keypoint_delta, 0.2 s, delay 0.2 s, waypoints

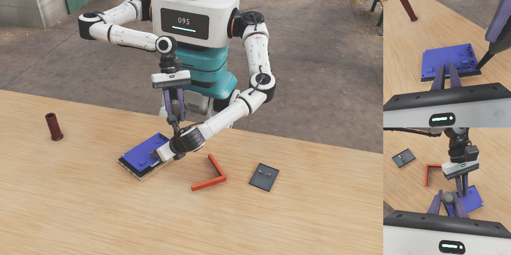R -48 719 918, 13 88 -45, -96 -1 -27, 30. L -124 841 867, -51 70 49, 69 0 72, 14. Base. Camera 893, 1 64 77, 100 -1 0

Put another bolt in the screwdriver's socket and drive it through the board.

R499507499473501494531502510 L500502500498500497504500503 B500500500
